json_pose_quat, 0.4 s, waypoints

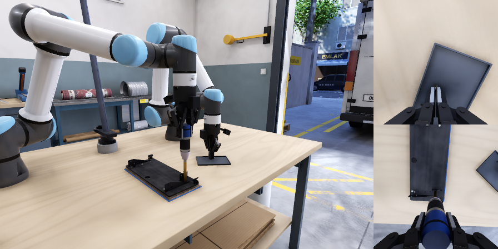R 547 54 201, -1 1 -100, -4 100 1, 35. L 448 307 28, 0 0 -100, 95 -33 0, 1. Camera 1067 -408 379, -72 66 -22, 67 74 0
{"right": {"position": [0.547, 0.054, 0.201], "rotation": [0.004, 0.020, -1.000, -0.005], "gripper": 0.035}, "left": {"position": [0.448, 0.307, 0.028], "rotation": [0.000, -0.814, -0.580, 0.000], "gripper": 0.001}}

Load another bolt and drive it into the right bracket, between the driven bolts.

{"right": {"position": [0.547, 0.054, 0.198], "rotation": [0.005, 0.018, -1.000, -0.007], "gripper": 0.026}, "left": {"position": [0.448, 0.307, 0.026], "rotation": [0.000, -0.813, -0.582, 0.000], "gripper": 0.000}}
